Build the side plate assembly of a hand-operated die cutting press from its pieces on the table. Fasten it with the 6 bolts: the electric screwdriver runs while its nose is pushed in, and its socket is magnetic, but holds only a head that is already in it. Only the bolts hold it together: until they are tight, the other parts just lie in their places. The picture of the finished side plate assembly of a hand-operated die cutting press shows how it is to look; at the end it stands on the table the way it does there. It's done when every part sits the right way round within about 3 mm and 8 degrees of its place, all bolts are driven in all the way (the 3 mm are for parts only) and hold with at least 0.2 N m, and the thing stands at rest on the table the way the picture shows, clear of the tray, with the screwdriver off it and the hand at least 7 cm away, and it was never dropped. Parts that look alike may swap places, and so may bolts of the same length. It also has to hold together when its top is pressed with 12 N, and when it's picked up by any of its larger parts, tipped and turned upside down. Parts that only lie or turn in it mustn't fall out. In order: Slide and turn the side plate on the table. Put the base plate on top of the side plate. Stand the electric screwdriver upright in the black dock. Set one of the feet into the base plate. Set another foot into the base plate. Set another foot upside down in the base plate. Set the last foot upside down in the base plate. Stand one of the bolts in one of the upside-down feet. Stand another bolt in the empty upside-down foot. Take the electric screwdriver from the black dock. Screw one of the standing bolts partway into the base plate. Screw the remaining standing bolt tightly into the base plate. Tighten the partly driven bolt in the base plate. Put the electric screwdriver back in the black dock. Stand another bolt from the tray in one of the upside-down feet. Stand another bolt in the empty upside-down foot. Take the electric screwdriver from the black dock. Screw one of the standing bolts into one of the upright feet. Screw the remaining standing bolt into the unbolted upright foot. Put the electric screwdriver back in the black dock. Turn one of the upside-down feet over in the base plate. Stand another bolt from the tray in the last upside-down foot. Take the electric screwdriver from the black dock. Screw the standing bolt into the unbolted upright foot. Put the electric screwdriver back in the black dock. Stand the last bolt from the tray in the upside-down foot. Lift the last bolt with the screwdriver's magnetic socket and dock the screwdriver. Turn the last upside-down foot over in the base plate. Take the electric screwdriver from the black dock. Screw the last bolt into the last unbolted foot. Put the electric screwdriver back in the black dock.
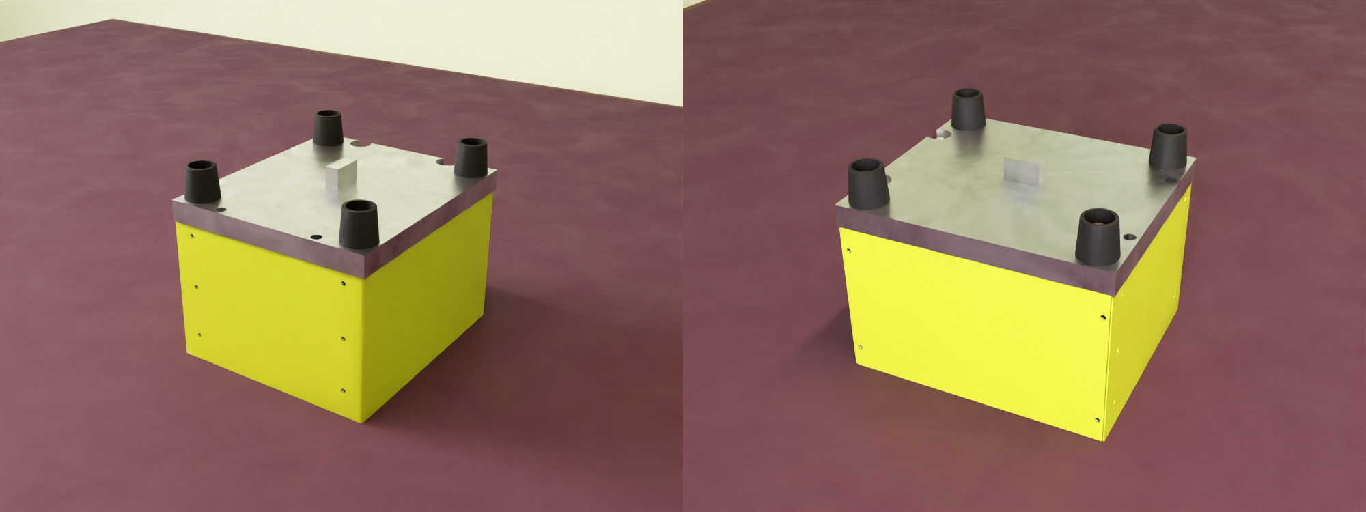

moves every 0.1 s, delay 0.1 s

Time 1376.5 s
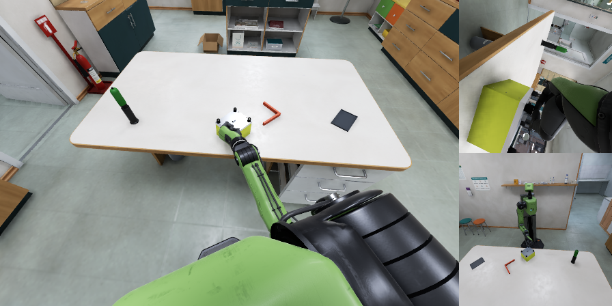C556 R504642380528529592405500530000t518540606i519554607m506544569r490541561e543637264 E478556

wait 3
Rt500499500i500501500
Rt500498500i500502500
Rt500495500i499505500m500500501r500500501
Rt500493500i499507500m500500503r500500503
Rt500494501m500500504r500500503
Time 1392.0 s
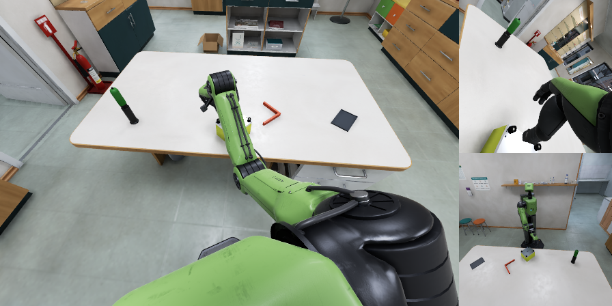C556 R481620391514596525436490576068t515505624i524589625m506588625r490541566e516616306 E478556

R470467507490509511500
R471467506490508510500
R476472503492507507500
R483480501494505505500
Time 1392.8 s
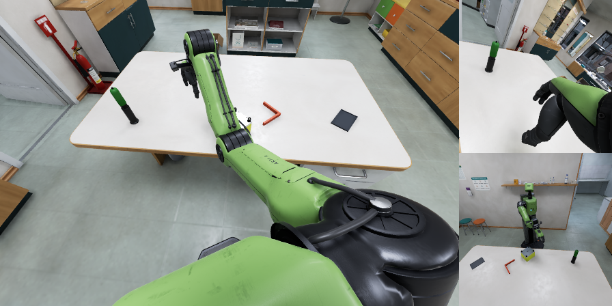C556 R464602393498600504452495587070t515504624i524589625m506589625r490541566e504597318 E478556

hold
R499500500 B503500503
R495500499500499500500 B512500511
R486500498500497501500 B525501523
R476502498499495501500 B539501535
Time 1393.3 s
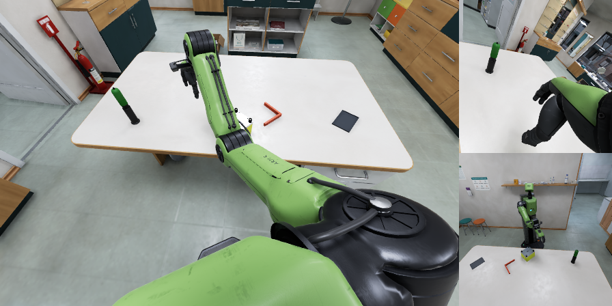C556 R463602394498600505451495587070t515504624i524589625m506589625r490541566e503597319 E478556

R471504497499494500500 B549502544
R474502497499494500500 B557503551
R477500495500495501500 B562503556
R484499495500497501500 B564503556
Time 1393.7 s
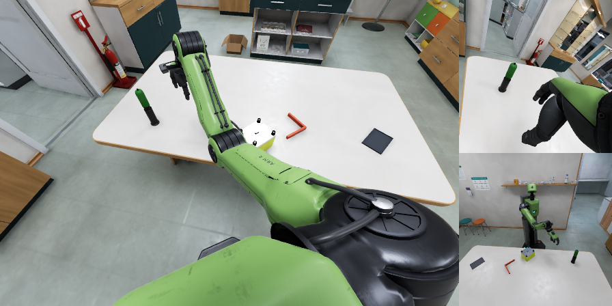C556 R454602391497600504444495583070t515504624i524589625m506589625r490541566e498594316 E478556

R491501497 B562503556
B557503553
R503499500 B550502545
R511498501501502500500 B540502535
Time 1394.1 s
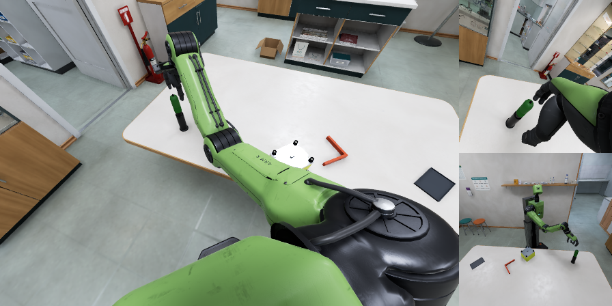C557 R449602389496600503442495581070t515504624i524589625m506589625r490541566e497593315 E478556

R520498503501504500500 B528501525
R525499503500505499500 B515501512
R529497503501506499500
R526498503501506499500
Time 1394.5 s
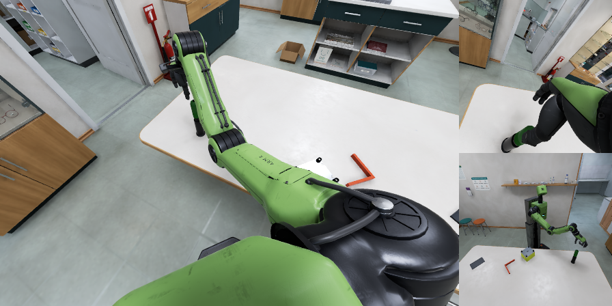C557 R456603391497600504446495584070t515504624i524589625m506589625r490541566e501595316 E478556

R517499502
R507500502
hold
R501500501500501500500
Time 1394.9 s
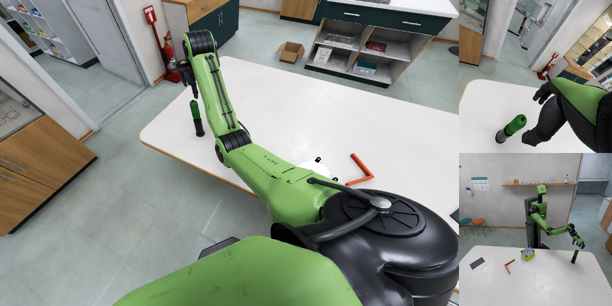C556 R463602393498600505451495587070t515504624i524589625m506589625r490541566e504597318 E478556

hold
hold
hold
hold
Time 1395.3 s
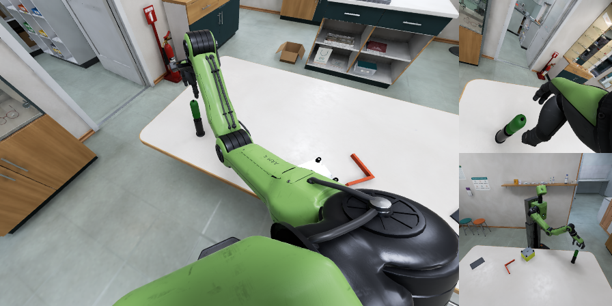C556 R464602393498600505451495587070t515504624i524589625m506589625r490541566e504597318 E478556

R499503501
R497511502499500499500
R496519503498499499500
R494522504497499499500
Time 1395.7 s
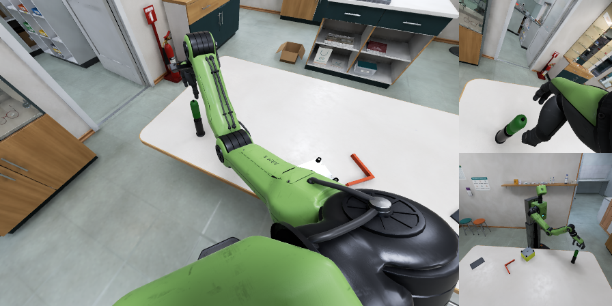C556 R463604394498600504451496587070t515504624i524589625m506589625r490541566e504597318 E478556

R495519503
R497509502499500500500
hold
R500499500
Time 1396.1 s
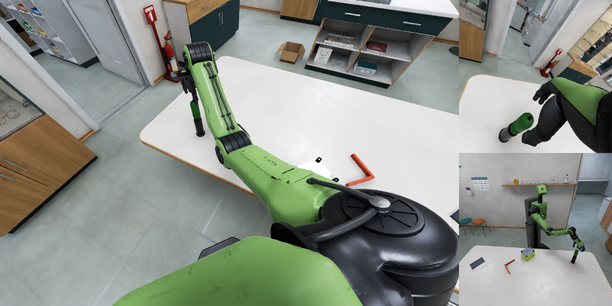C556 R462612395500600501451499587070t515504624i524589625m506589625r490541566e504598317 E478556

hold
hold
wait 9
R501503500
R501507501
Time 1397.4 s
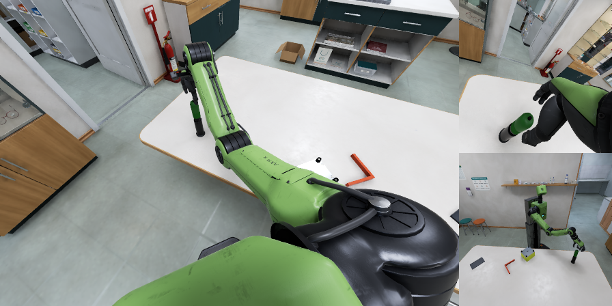C556 R462611395500600501451499587070t515504624i524589625m506589625r490541566e504597317 E478556

R502516502500500499500
R503526502
R502533501
R501534501501500500500
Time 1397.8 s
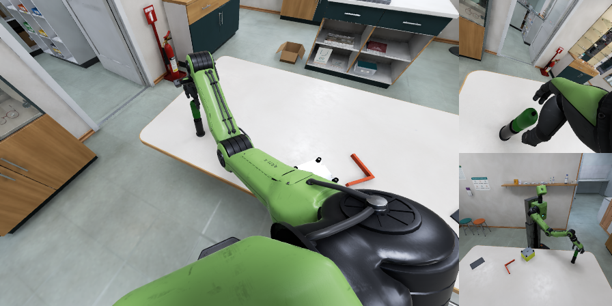C556 R463620396501600501451500587070t515504624i524589625m506589625r490541566e505600316 E478556

R500532500
R500526500
R499519500
R499515499
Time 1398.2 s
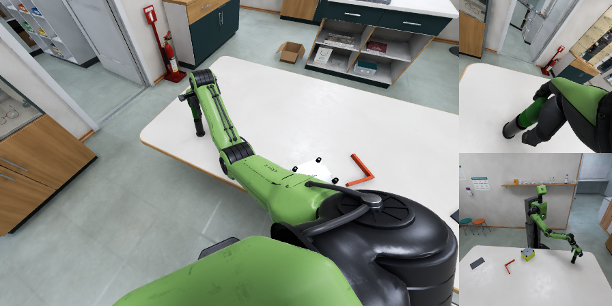C556 R463632396500600502451499587070t515504624i524589625m506589625r490541566e507605313 E478556

R499510499
R499506499
R499503499
hold
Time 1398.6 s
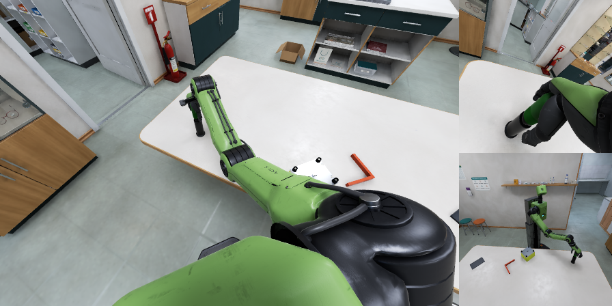C556 R462636396500600502451499587070t515504624i524589625m506589625r490541566e507606311 E478556

hold
R500500500
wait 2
R500500500
R500501500
R500502500
R500502500
R500502500
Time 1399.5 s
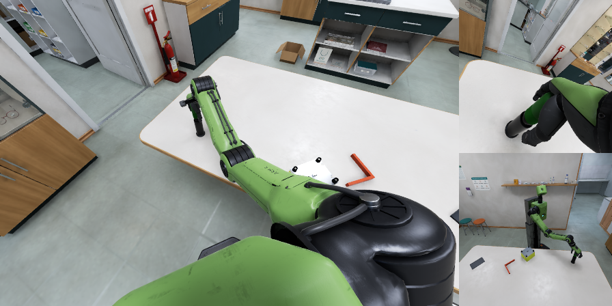C556 R462637396500600502451499587070t515504624i524589625m506589625r490541566e507607311 E478556

R500503500
R500503500
R500504500
hold
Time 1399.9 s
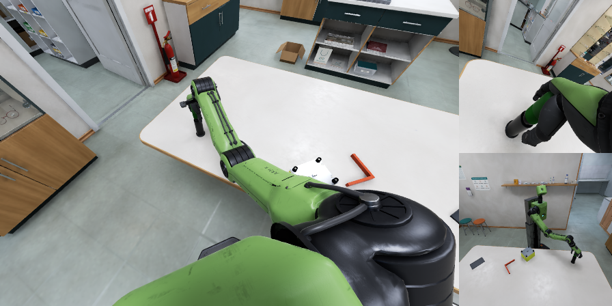C556 R462638396500600502451498587070t515504624i524589625m506589625r490541566e507607311 E478556

R500500500500500500500
hold
hold
hold
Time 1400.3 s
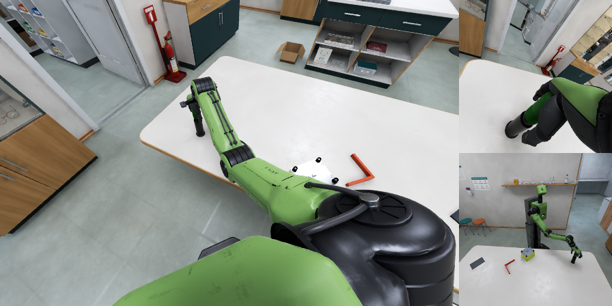C556 R462638396500600502451498587070t515504624i524589625m506589625r490541566e507607311 E478556

hold
hold
hold
R501500499
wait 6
Rt500506500i500495500m500495500
hold
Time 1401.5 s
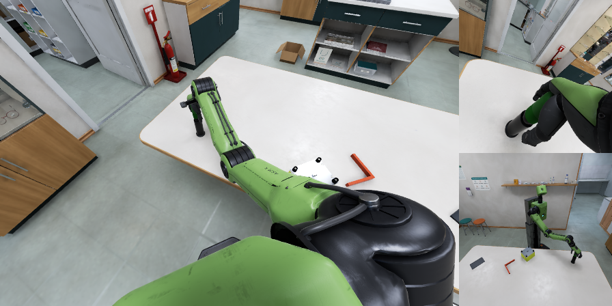C556 R463637395500600502451498587070t515504624i524589625m506589625r490541566e507607311 E478556

Rt500506500i500495500m500495500
Rt499505500i500495500m500495500
Rt499505500i500495500m500495500
Ri500495500m500495500
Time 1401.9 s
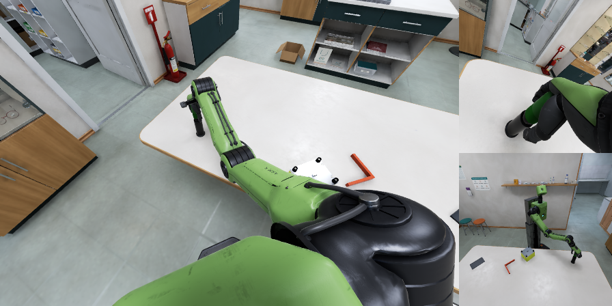C556 R463637396500600502451498587057t515511624i524583625m506583625r490541566e507607311 E478556

Rt500504500i500495500m500496500
Rt500504500i500495500m500496500
Rt500504500i500495500m500496500
Rt500504500i500495500m500496500
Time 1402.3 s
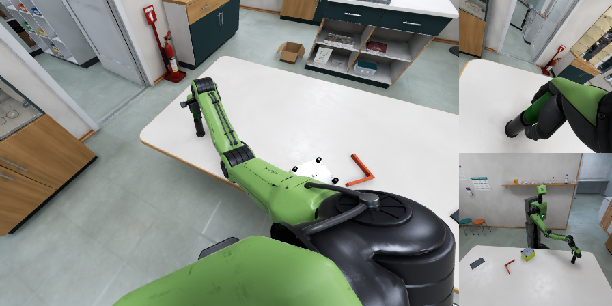C556 R463637396500600502451498587046t515516624i524576625m506577625r490541566e507607311 E478556

Rt500504500i500495500m500496500
Rt500504500i500495500m500496500
Rt500504500i500495500m500496500
Rt500504500i500499500m500496500
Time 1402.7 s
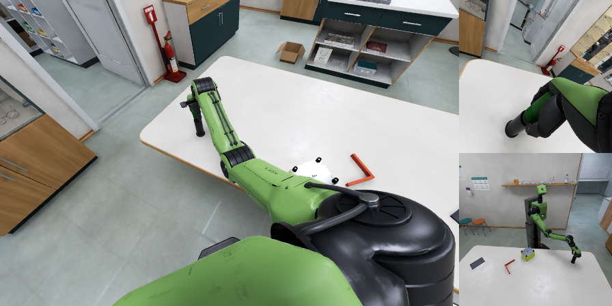C556 R463637396500600502451498587035t515521624i524570626m506572625r490541566e507607311 E478556

R500500500t500504500m500496501
Rt500501500i499497499m501500500
Rt501512497i499491498m500495498r500500499
Rt502524492i498485496m500489495r500500497
Rt503532489i498482495m499485494
Rr500500497
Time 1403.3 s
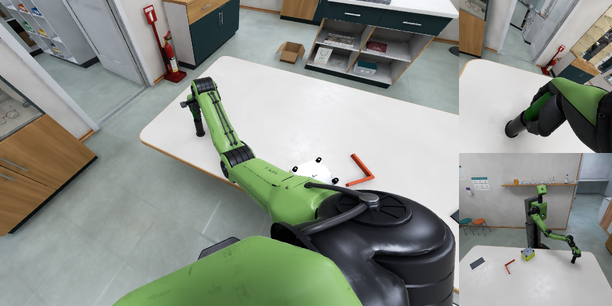C556 R463638396500600502451498587029t515524624i524568625m506568625r490541564e507607311 E478556

Rt503531489i497482495r500500497
hold
Rr500500497
hold
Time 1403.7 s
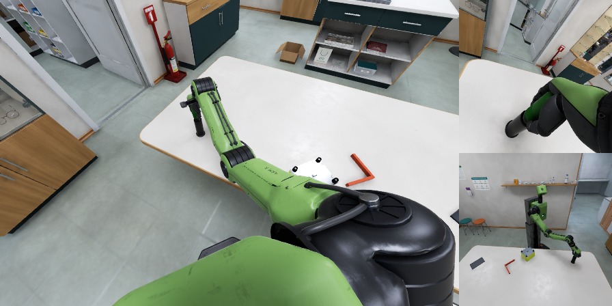C556 R462637396500600502451498587028t515525624i523568626m505568625r490541561e507607311 E478556

Rr500501497
Rr500501497
R500497500
R500494500r500501498
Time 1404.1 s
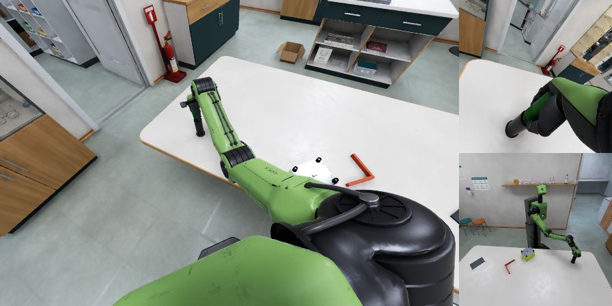C556 R462637395500600502451498587028t515525624i523568626m505568625r490542557e507607311 E478556

R500488499499500500500
R500481499r499501499
R501472499
R501467500500500499500
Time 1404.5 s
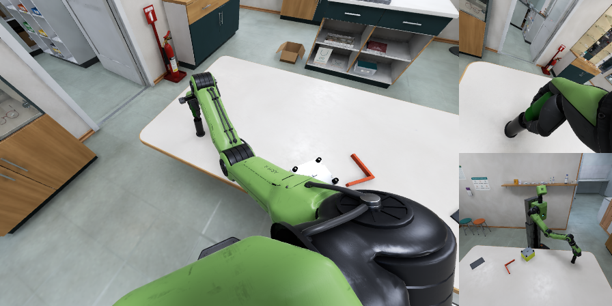C556 R463632395500600501451499587028t515525624i523568626m505568625r490543555e507606312 E478556

R501464501
R500463501
R500464501
R500468501
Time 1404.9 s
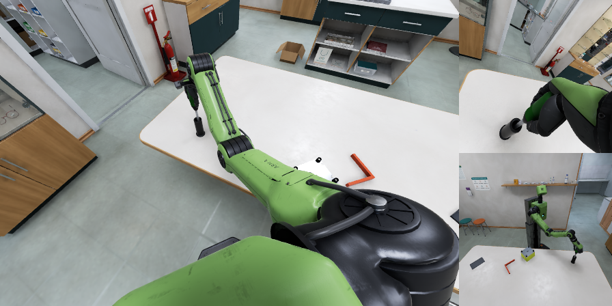C556 R463617395501600501451500587028t515525624i523568626m505568625r489543555e505601315 E478556

R500476500i498482494
R501486499
R501493499
R500497500
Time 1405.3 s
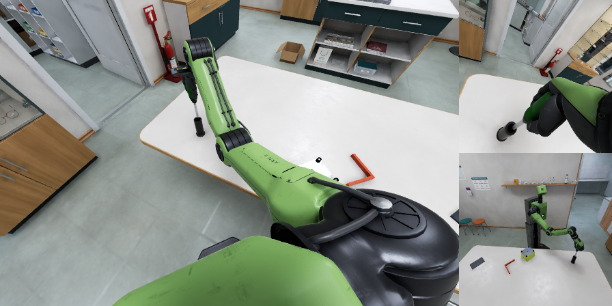C556 R463609396501600501451500587028t515525624i524568626m505568625r489543555e504596318 E478556

hold
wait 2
R500499499
Rt503531489
hold
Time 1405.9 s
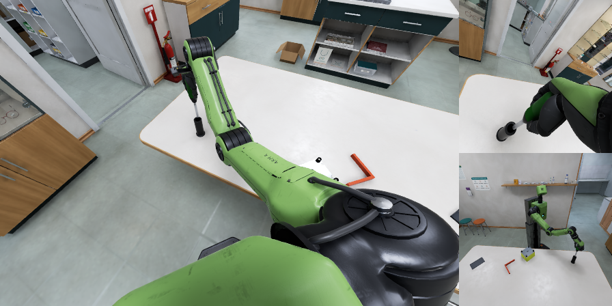C556 R463609396501600501451500587028t515525624i524568626m505568625r489543555e504596318 E478556

hold
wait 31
R500498499
R499492498
R498483497500499500500t504531489
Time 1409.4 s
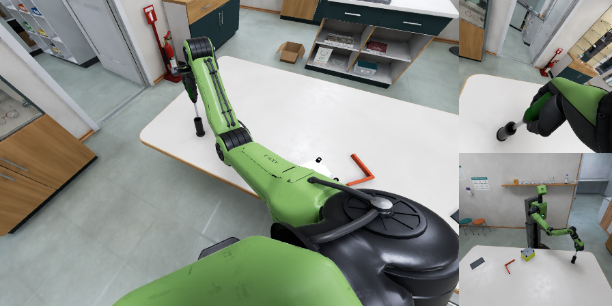C556 R463609396501600501451500587028t514525624i524568626m505568625r489543555e504596318 E478556

R498471494
R498464491499499500500
R498468491499499500500
R498476493
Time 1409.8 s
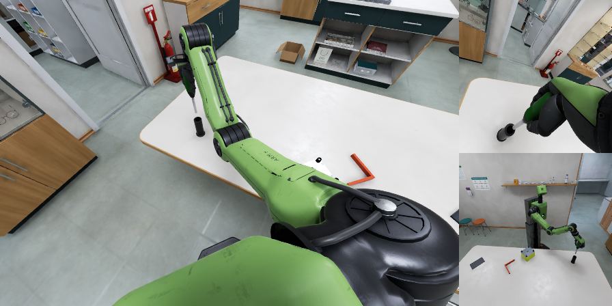C556 R462599393501600500450500586028t514525624i524568626m505568625r489543555e502591320 E478556

R498487496500499500500
R499495498
hold
hold
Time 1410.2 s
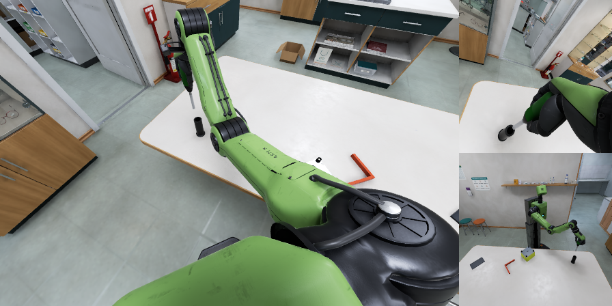C556 R462593392501600500449501586028t514525624i524568626m505568625r489543555e501589321 E478556

hold
B498500497
R505499501500501500500 B491500489
R515498502500503499500 B481500477
R525496502501505499500 B471501468
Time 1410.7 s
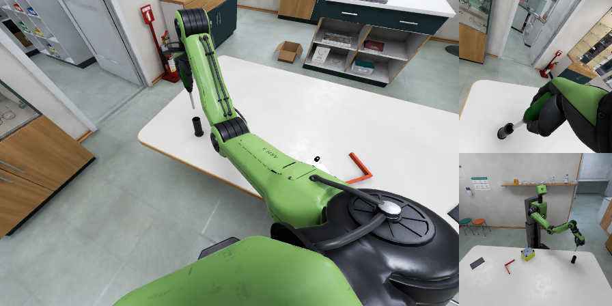C557 R463593392501600500449501586028t514525624i524568626m505568625r489543555e503589320 E478556

R527495500501505500500 B462501462
R524497501501505499500 B454501453
R521498502501505499500 B448501444
R524498503501505498500 B444502435
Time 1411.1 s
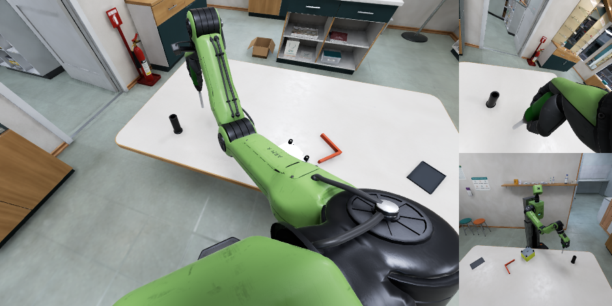C557 R472593393503600500455501589028t514525624i524568626m505568625r489543555e506591322 E478556

R525497502501505498500 B442502429
R521497501501504499500 B441503426
R512498501500503499500 B441503426
R505498500 B444502429
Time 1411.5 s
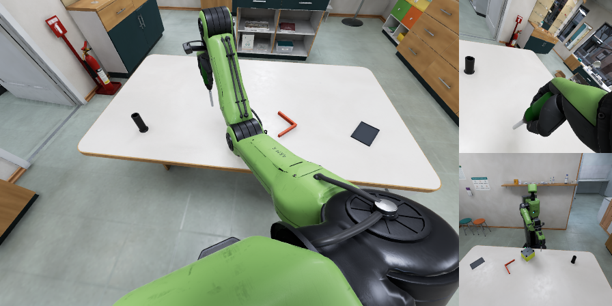C557 R481593395505600501461501592028t514525624i524568626m505568625r489543555e511592323 E478556

R497498499 B448502434
R491499499500498500500 B454501439
R487500499500497500500 B461501448
R480499498500496501500 B469500459
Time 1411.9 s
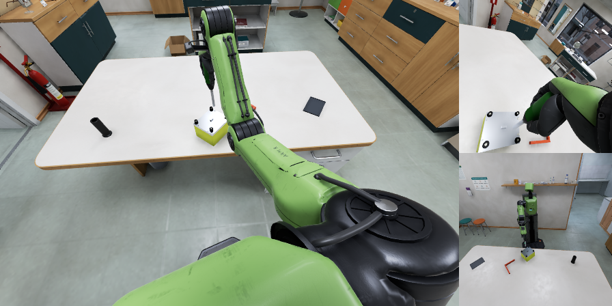C556 R481593395505600501462501592028t514525624i524568625m505567625r489543555e511592324 E478556

R475500497500495501500 B478500470
R469500496499494501500 B489500483
R468500496499494501500
R470500497499494501500
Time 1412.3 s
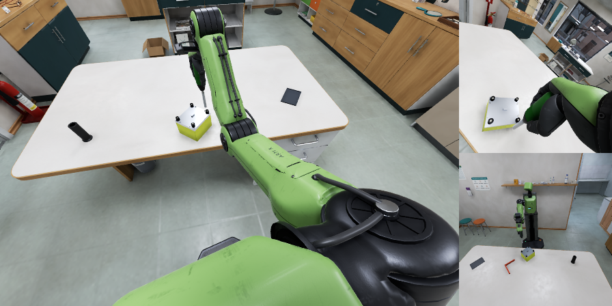C556 R472593394503600500455501589028t514525624i524568625m505567625r489543555e506591323 E478556

R479500497500496501500
R490498496500498501500
R496497496
hold
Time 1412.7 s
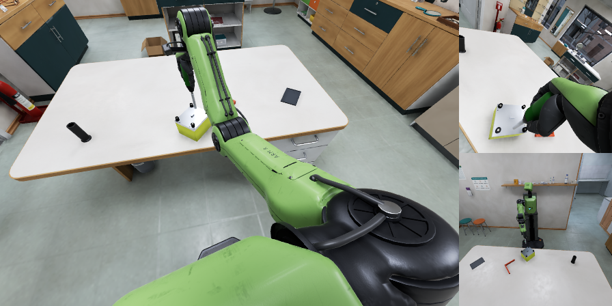C556 R463593392501600500449501586028t514525624i524568625m505567625r489543555e502589321 E478556

R497499500500499500500
hold
R499498499
R500498498
